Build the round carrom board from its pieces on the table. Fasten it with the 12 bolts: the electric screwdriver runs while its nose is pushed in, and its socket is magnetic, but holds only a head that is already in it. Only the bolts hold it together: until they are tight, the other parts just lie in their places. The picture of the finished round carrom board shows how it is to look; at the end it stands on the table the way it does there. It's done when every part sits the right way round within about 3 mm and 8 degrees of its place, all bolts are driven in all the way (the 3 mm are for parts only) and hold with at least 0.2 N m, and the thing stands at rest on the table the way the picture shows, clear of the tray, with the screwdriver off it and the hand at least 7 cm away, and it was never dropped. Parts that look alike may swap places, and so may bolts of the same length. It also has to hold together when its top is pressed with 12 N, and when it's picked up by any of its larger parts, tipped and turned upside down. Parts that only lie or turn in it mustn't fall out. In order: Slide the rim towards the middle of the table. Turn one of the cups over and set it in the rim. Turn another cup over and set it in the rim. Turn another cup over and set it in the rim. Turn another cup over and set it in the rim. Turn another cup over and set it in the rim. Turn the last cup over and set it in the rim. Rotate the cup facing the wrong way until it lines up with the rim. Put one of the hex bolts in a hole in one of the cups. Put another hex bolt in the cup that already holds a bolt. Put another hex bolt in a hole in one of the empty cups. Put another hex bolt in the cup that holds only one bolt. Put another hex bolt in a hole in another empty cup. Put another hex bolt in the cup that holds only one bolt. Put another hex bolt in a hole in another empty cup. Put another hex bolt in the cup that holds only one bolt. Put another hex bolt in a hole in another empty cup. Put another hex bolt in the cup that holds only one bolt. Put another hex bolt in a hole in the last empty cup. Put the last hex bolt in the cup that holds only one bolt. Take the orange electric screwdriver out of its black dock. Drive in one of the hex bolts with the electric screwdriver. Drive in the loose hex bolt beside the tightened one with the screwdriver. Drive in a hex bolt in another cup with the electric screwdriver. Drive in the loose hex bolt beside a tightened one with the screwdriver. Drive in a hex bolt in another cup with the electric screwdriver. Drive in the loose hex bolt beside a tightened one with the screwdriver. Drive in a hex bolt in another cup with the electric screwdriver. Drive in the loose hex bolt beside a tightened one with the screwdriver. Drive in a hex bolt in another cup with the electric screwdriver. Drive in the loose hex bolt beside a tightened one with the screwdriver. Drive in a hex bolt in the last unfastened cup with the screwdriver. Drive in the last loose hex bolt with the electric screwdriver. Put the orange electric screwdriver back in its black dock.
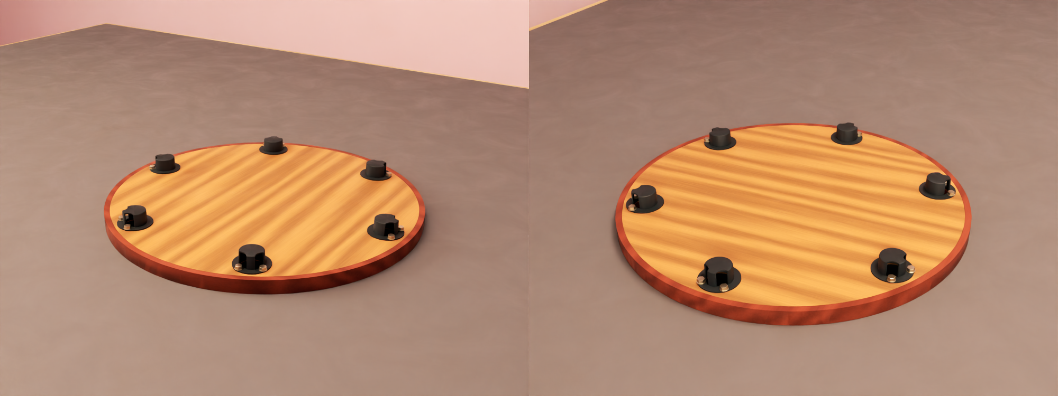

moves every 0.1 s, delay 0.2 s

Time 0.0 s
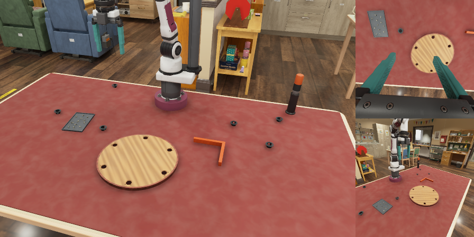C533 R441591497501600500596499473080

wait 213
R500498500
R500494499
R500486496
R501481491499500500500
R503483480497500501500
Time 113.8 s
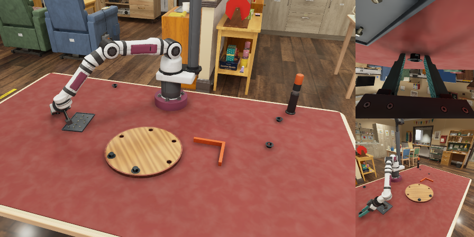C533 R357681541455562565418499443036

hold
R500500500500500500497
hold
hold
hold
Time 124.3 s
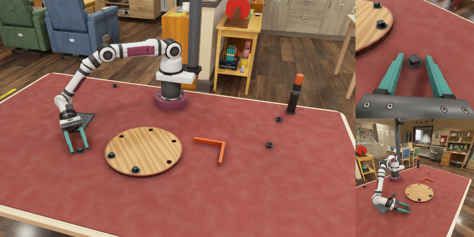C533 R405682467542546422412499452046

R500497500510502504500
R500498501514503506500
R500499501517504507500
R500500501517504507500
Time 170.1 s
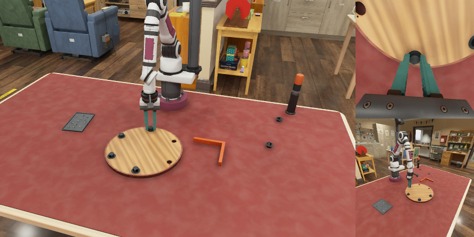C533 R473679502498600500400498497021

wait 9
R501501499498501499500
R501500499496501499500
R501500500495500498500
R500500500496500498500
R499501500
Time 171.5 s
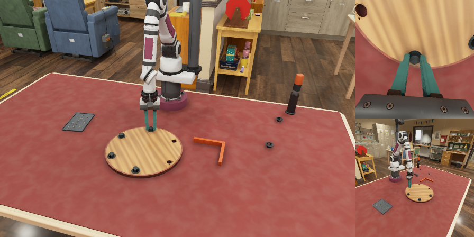C533 R474679502500600496400499498021

R499502501
hold
R499502502501500501500
R500502502503500501500
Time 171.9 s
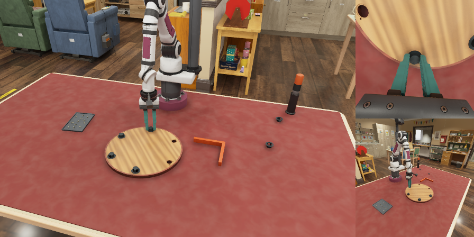C533 R473679502501600494400500499021

R500502502504500501500
R500503501504500502500
R500503500504500502500
hold
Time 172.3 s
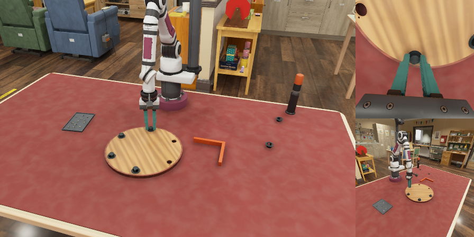C533 R473679502499600498400499498021

hold
hold
hold
hold
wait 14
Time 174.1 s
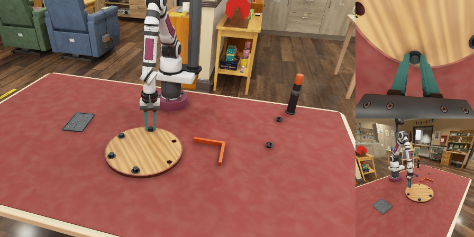C533 R473680502498600500400498498021

hold
R500502500500500500515
R500502500500500500512
hold
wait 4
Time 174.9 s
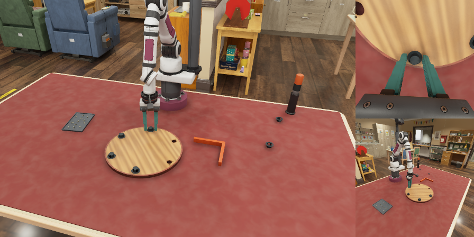C533 R473680502498600500400498498033

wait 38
R500498500
R500494500
R503486499500499500500
R507476499499497499500
R516475498498494496500
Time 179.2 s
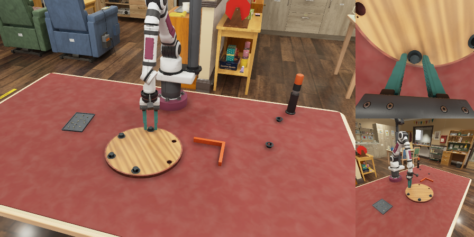C533 R474677502498600500400498498033

R526480496497490493504
R534488495496486491500
R538494494495484490500
R540498493494483490500
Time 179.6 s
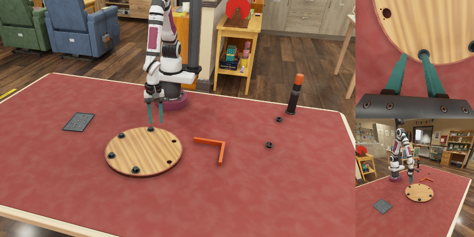C533 R483669500505600495401505485033

R541500493494483489504
R542500493494483488500
R542499493494483488500
R542498493494483489500
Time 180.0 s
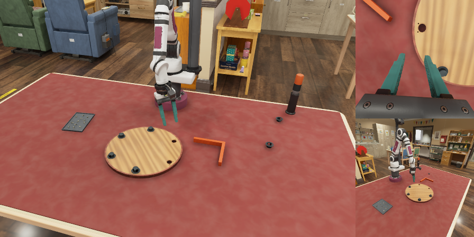C533 R499669497521597490409515461041

R542497492494483489507
R542498493494483488500
R541500493494484488500
R541501493494484489500
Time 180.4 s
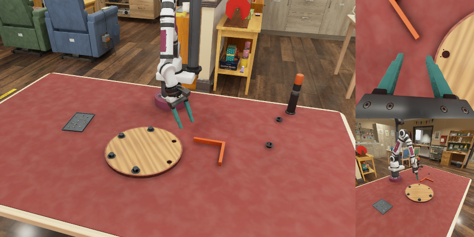C533 R516668494537592489424523439048

R541500493493483489500
R541499493493483488500
R542499493494483488500
R542499494494483489500
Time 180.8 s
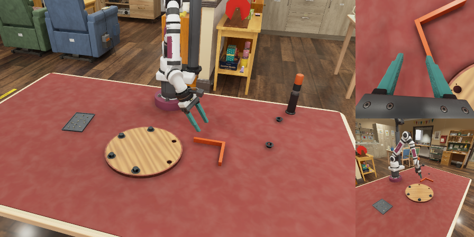C533 R533668490552585492444526421048

R541499494494483489500
R540499493494483489500
R540500492494484489500
R541500493494484489500
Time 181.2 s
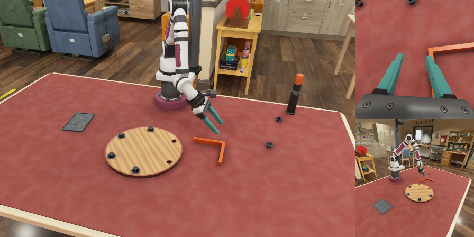C533 R548668487563578498466526410048

R542500493494483489500
R542500493494483489500
R542500493494484489500
R542500493494484489500
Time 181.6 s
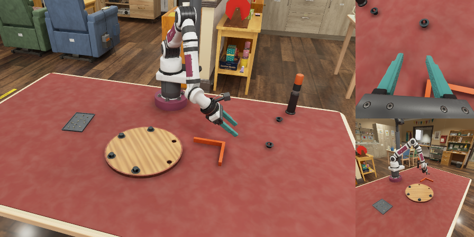C533 R567668483573567510496520402048

R542501493493484489500
R542502493493484489500
R542503492494484489500
R537508493495485490500
